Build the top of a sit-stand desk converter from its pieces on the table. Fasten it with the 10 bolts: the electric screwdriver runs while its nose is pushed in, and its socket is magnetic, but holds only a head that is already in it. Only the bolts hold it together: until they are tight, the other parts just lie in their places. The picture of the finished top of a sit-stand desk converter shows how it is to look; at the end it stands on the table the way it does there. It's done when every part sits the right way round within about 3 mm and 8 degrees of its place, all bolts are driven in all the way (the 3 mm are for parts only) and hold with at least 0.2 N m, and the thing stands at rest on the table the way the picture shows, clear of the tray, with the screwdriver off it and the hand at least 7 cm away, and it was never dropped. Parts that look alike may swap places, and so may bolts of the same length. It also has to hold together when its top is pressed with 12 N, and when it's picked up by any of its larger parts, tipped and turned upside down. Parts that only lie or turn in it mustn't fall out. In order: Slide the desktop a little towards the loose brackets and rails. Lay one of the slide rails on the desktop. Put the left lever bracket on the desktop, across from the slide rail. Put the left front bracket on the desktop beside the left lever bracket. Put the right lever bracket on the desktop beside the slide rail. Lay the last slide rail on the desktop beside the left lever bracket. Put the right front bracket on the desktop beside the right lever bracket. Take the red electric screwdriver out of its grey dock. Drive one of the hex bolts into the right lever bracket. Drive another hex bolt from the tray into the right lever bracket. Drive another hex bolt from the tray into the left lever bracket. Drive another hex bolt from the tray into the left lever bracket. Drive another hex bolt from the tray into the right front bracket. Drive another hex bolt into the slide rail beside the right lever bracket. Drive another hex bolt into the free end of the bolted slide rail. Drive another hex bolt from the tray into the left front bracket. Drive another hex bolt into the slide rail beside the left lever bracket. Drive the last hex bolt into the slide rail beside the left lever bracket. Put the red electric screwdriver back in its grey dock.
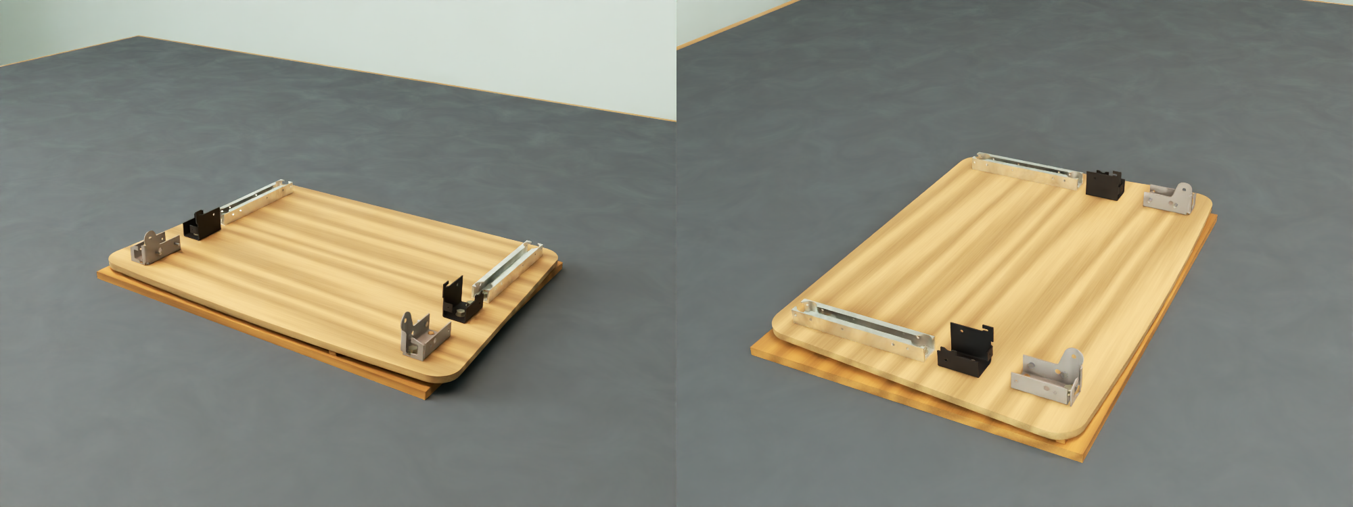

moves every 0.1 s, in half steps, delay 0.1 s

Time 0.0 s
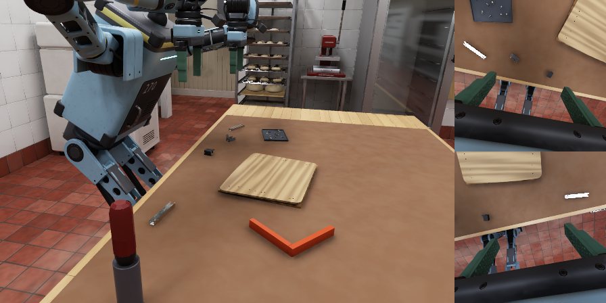C520 R477534478500600500478500402110e406482447 L510538554500600500478500402110e517506627

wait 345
R501500498
R504500490501502498500
R507498481503506495500
R509498470504510490500
R510498461505512489500e480526487
R513500452506514487500
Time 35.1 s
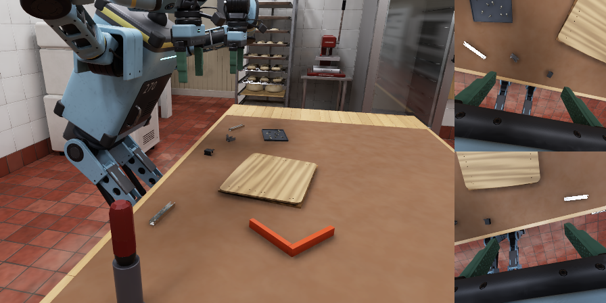C520 R479533474504600501474502403110e404485446 L510538554500600500478500402110e517506627

R517502442507518485500e475540483
R517508433509520485500
R517514426510520483500e476558481
R517522422510522483500
R519530420512524484500
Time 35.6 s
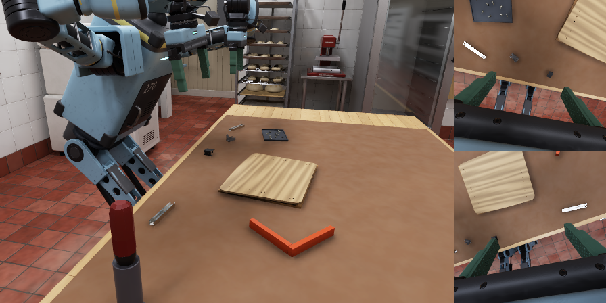C520 R483535457519598508460515410110e398497441 L510538554500600500478500402110e518506627

R522542422513522487500e495578481
R527554425512522488500e502576485
R533566431512520488500
R540578442512518491500
R550586456511514493500e540590496
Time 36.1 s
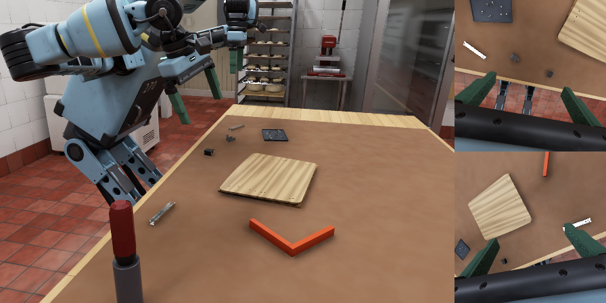C520 R489547436533593514445532423110e398520436 L510538554500600500478500402110e517506627

R560590471509512496500e554584500
R570592489507508500500e565578505
R578592506506504501500e575572511
R589582519502500501500
R594578534498496503500e591550523
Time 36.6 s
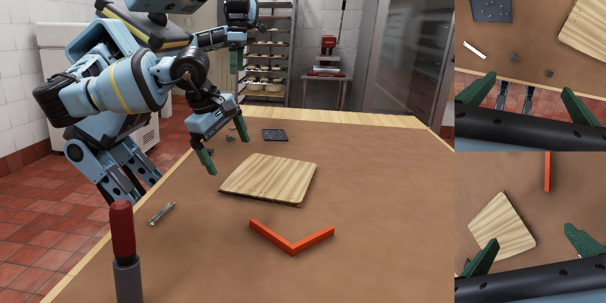C520 R506572430537591520439540432110e414543437 L510538554500600500478500402110e517506627

R598570546495492504500e594534527
R599556553491490504500
R596544561486488503500e595514537
R594532565485488502500
R589518561481488500500e587494542
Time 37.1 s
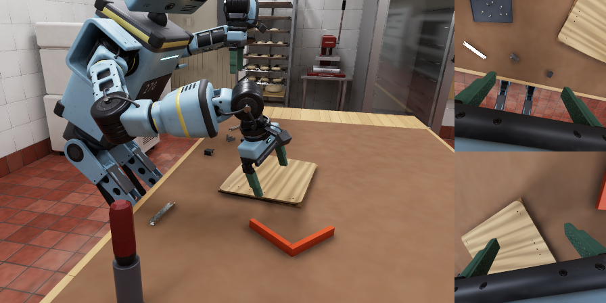C520 R535591444531594517444532424110e445552448 L510538554500600500478500402110e517506627

R583510560478486501500
R576500556478486501500e576482544
R569494552477486500500
R562486545478488498500e558476540
R553482540479490499500
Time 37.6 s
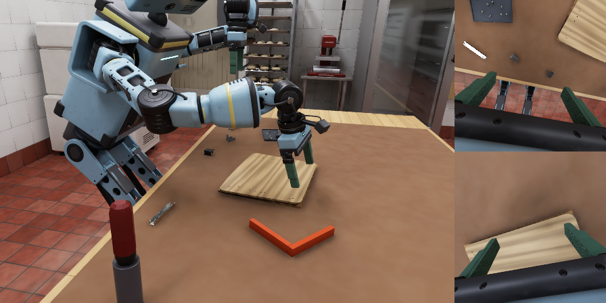C520 R555592458529596503454517413110e462549458 L510538554500600500478500402110e517506627

R544480532480492497500
R537482527483492497500e532478529
R530482520485494498500
R521484515489496498500
R513492510494498499500
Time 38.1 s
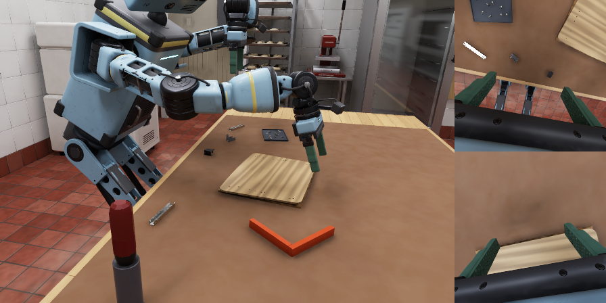C520 R567587467531595489461502408110e473543467 L510538554500600500478500402110e517506627

R507496504
hold
hold
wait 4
R500506500
R500512500
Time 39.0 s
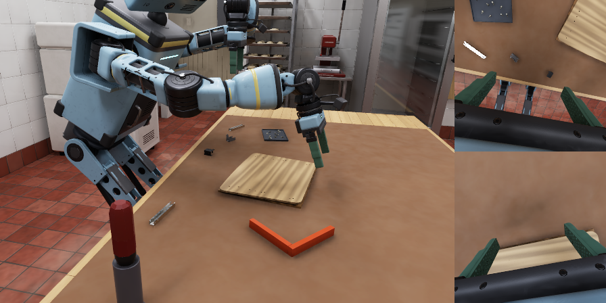C520 R568586468531594487462500408110e475542468 L510538554500600500478500402110e517506627

R500526500
R500538500
R500550500
R503554499
R502550501
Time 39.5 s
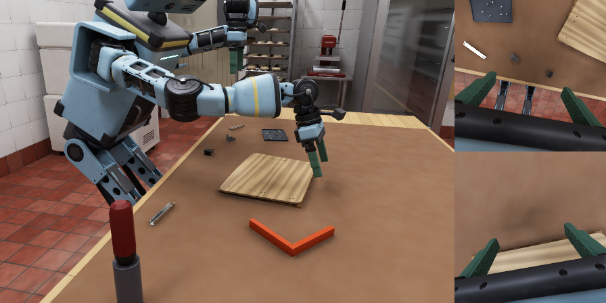C520 R568594468531594487462500408110e474546469 L510538554500600500478500402110e517506627

R500542500
R500530500
R498520499
R500508500
hold
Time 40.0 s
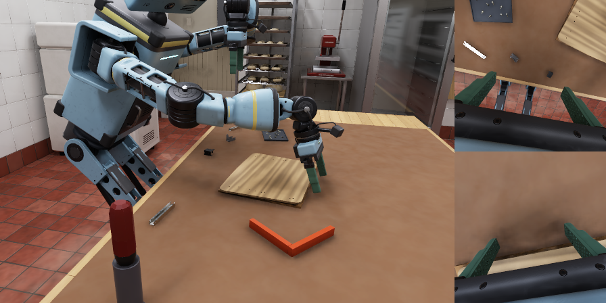C520 R569604468531594487462500408110e474550471 L510538554500600500478500402110e517506627

R500500500500498500500
hold
hold
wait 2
R497500501
R495498501
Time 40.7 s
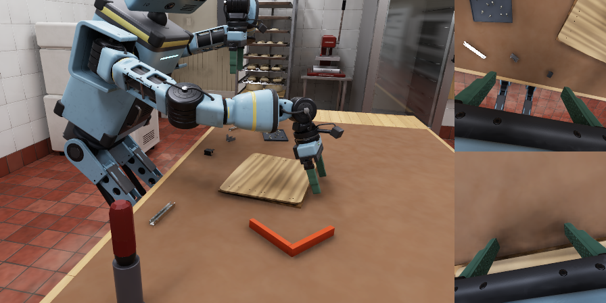C520 R568604468532594487463500407110e474551471 L510538554500600500478500402110e517506627

R491498504
R488500504e489498484
R481500507
R475498510
R468498511
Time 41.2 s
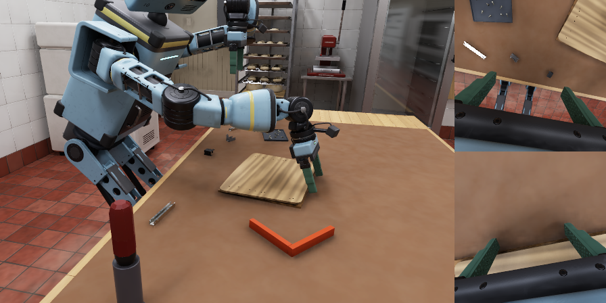C520 R565604469532594487463500407110e472551468 L510538554500600500478500402110e518506627

R461500514
R454504518
R451506522
R455506520
R463506518
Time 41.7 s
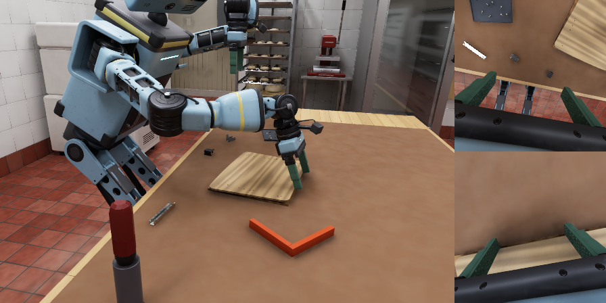C520 R556603473533594487462500407110e463553460 L510538554500600500478500402110e517506627

R476506513
R486506508
R491506504
R493508503
hold
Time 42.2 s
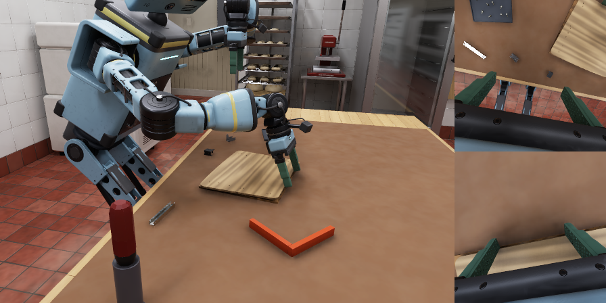C520 R551603476533594487462500407110e460554458 L510538554500600500478500402110e517506627

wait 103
R496506502
R500502500
R501494498
R504476498
R505460496500502500500e508476495
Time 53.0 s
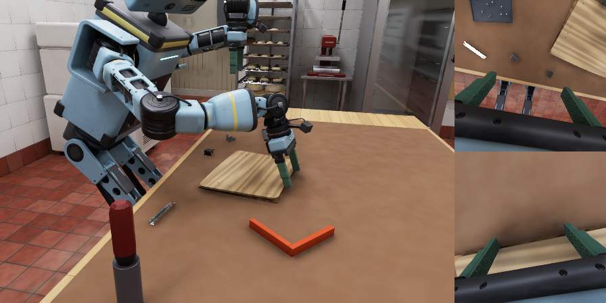C520 R550603476532594487462500407110e460554458 L510538554500600500478500402110e517506627

R497450493502504501500
R484448488503510502460
R468458480506518501460
R453474474508524502460
R441488466511528505460
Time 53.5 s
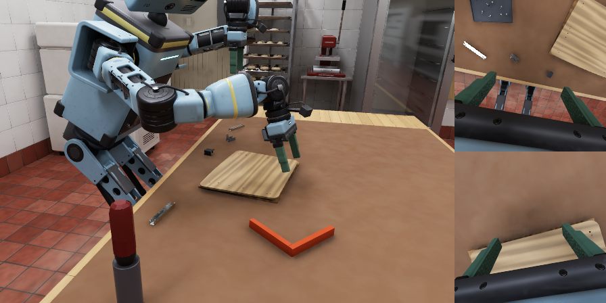C520 R546590472530595487453503412089e456548453 L510538554500600500478500402110e517506627

R434496462514532504460
R431498460512534503464
R430498462511536505500
R429500459513536506500
R429500459513534506500
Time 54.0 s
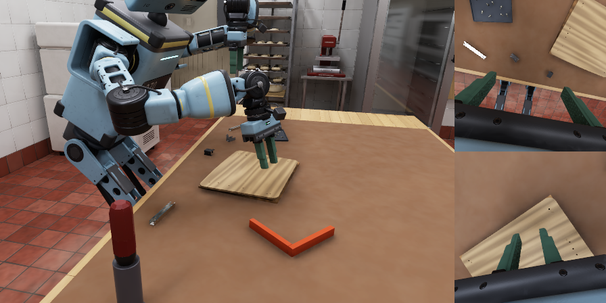C520 R529589463524597489430509429031e444548445 L510538554500600500478500402110e517506627

R430500462511534505500e437480473
R429498463509536505500
R430496462509536505500
R429498459510536506500
R429498459510536506500
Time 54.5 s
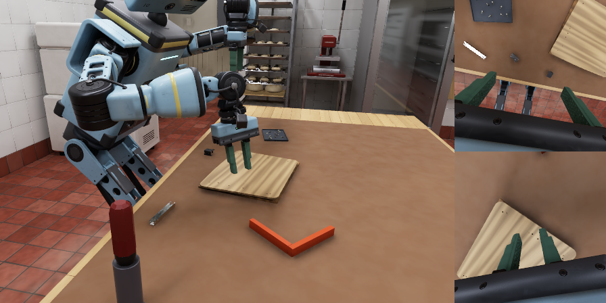C520 R508588451516598493409512461031e422541437 L510538554500600500478500402110e517506627

R430498462509534505500
R430500462507534507500
R430500462507536507500
R432498461507536507500
R431496463506536506500
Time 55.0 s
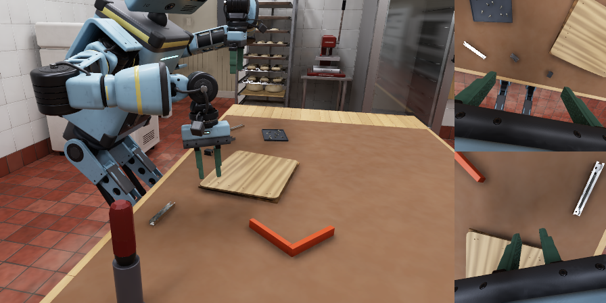C520 R490588441509599496401509491031e408534435 L510538554500600500478500402110e517506627

R430496462505536508500
R430500462505534508500
R436506463506532506500
R444512468504528505500
R459522479504520505500
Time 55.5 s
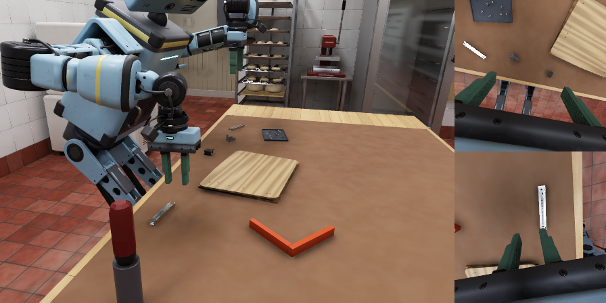C520 R471588431503600499403503525031e394522437 L510538554500600500478500402110e517506627

R474528489502514504500
R487530494
R495524497
R500514500
R502506501
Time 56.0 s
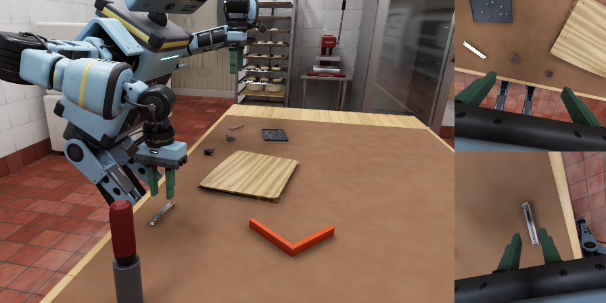C520 R465595428500600501406500535031e391519437 L510538554500600500478500402110e517506627

R500502500
hold
hold
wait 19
R500504500
R499510502
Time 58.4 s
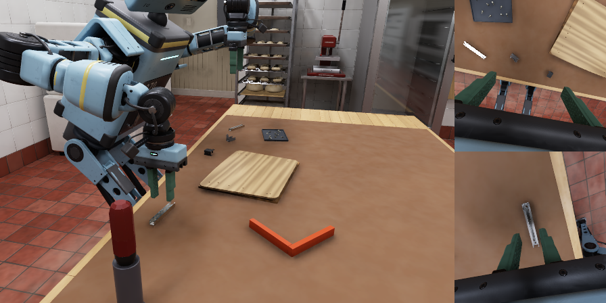C520 R465596428500600500406500535031e392519437 L510538554500600500478500402110e517506627

R499518502501500503500
R499526502
R499530502501500503500
R497530501
R497526501
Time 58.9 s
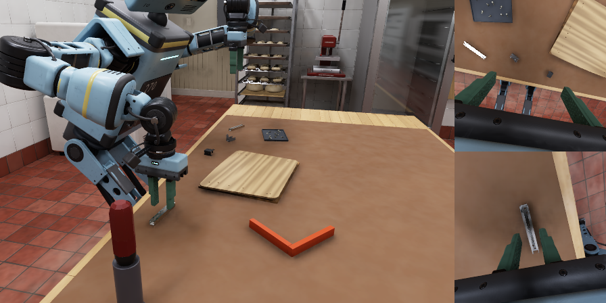C520 R465602428498600501406498535031e393521437 L510538554500600500478500402110e517506627

R499520502
R502514501
R500510500
hold
hold
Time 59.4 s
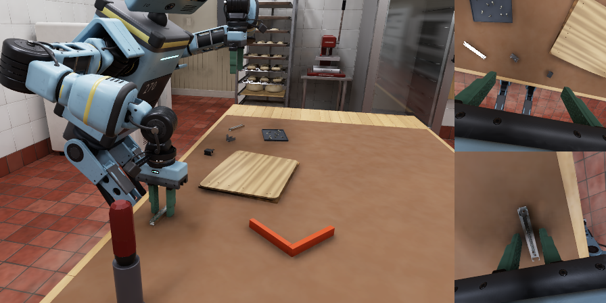C520 R464606428498600501406498535031e394523436 L510538554500600500478500402110e517506627

R500500500500500500497
hold
R500500500500500500497
hold
R500500500500500500497
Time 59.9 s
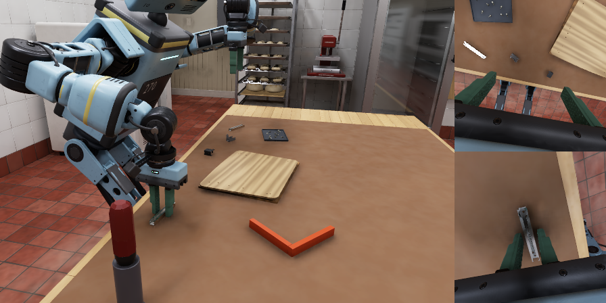C520 R464606428498600501406498535025e394523436 L510538554500600500478500402110e517506627

hold
R500500500500500500497
hold
R500500500500500500497
hold
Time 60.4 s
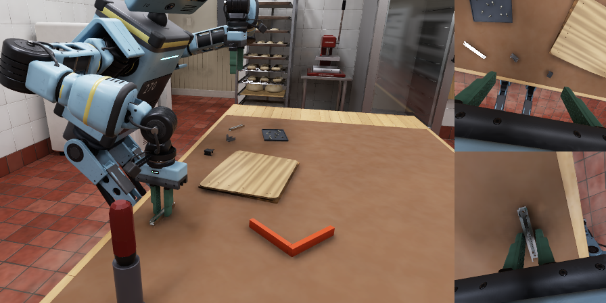C520 R464606428498600501406498535016e394523436 L510538554500600500478500402110e517506627

R500500500500500500497
hold
R500500500500500500497
hold
R500500500500500500497
R500500500500500500497
R500500500500500500497
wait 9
R500496500
R500492500
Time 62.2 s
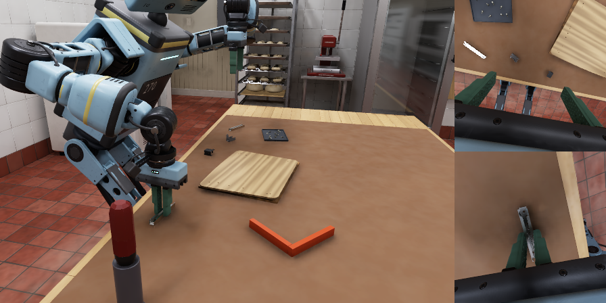C520 R464606428498600501406498535013e394523436 L510538554500600500478500402110e517506627

R500480500
R500468500
R506458506500496500500
R514452516500492500500
R527458528500486500500
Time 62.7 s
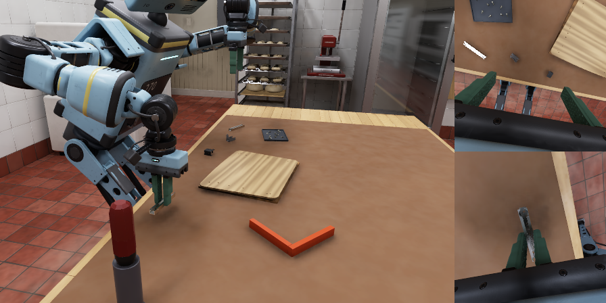C520 R466597430498600501405498532013e393521437 L510538554500600500478500402110e517506627

R540470541500478500500
R554484554500470500500
R562494564500466500500
R566498568501464498500e563552496
R567500571501462498500
